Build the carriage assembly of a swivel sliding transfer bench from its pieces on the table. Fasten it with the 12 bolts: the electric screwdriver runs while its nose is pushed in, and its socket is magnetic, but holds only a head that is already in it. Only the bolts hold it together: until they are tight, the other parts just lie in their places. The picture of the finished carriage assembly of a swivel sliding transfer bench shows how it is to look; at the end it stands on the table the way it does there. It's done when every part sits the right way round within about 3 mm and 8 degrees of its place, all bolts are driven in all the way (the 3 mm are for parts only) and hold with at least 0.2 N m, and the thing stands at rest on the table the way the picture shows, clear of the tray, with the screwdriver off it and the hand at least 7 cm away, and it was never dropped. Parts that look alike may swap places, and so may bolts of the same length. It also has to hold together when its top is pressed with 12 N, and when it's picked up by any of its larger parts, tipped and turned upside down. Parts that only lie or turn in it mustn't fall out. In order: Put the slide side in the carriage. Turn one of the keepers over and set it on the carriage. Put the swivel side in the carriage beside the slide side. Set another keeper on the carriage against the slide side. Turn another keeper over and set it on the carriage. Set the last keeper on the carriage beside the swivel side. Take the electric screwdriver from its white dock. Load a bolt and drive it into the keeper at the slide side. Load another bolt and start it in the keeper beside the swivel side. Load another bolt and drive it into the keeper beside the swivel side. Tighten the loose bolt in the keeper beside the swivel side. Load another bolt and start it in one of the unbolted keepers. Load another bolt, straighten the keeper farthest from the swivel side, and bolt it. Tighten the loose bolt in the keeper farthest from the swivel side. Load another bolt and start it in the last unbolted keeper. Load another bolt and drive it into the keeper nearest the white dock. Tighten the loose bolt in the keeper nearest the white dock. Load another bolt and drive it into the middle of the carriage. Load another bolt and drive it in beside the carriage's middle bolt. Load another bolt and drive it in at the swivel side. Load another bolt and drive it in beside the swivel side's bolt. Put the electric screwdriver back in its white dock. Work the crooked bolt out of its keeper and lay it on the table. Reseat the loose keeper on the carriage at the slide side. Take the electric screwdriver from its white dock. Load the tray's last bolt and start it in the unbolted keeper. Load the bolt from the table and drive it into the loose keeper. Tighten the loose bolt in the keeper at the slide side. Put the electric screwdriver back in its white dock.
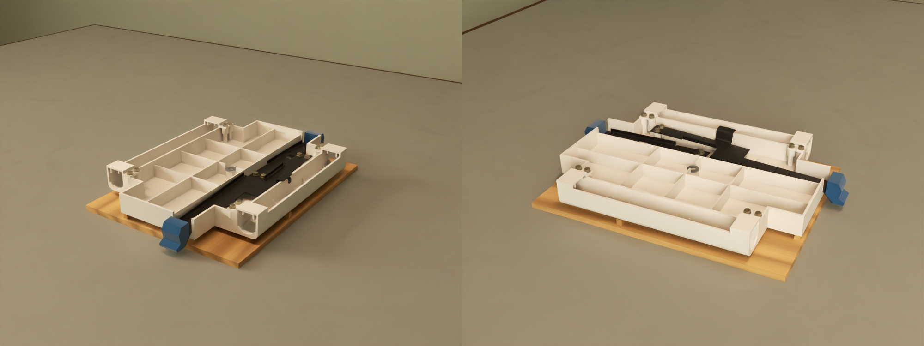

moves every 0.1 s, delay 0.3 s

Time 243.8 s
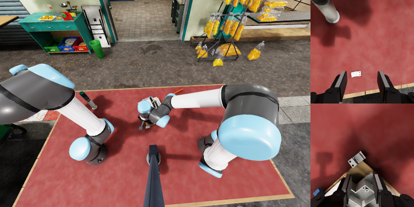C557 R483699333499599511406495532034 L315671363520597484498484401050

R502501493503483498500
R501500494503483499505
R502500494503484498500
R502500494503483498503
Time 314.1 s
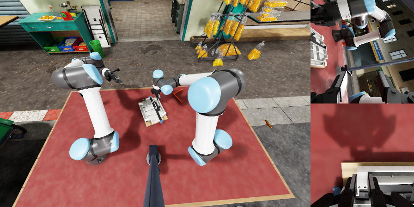C557 R505702400499600501536502407017 L427653408578491439480403488050

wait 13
R500503499
R500502499
R500502499499500500515
R500501499499500500504
hold
R500500500
hold
hold
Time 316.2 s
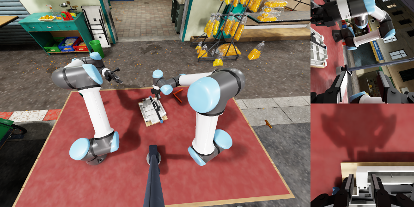C557 R505702400499600501536501407021 L427653408578491439480403488050

R500500500500500500508
hold
hold
hold
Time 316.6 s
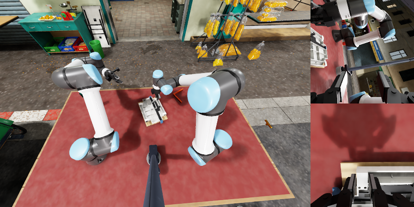C557 R505703400499600501536501407022 L427653408578491439480403488050

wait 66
R500499500 L499500500500500501500
R500494500 L494500498502499504500
R500487500 L488499495504499507500
R502476500 L482498492507500511500
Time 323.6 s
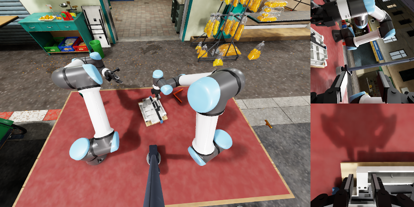C557 R505703400499600501536501407029 L427653408578491439480403488050

R506468501500502500503 L477499490508500514500
R519471503500507500503 L474497489509499516500
R533482503500512500497 L474498490510499516500
R543491504500516500500 L474497489510499517500
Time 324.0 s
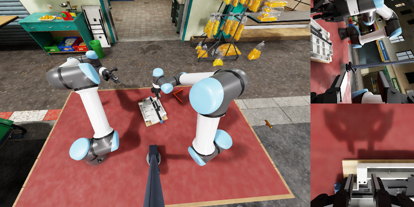C557 R505695400499600501535501407029 L420653406579506439492402481050

R546497505499517500497 L473498489510500517500
R547501505499517500500 L474497489510500516500
R547501505500517499500 L473497489510499516500
R546501506500517499500 L473497490510499517500
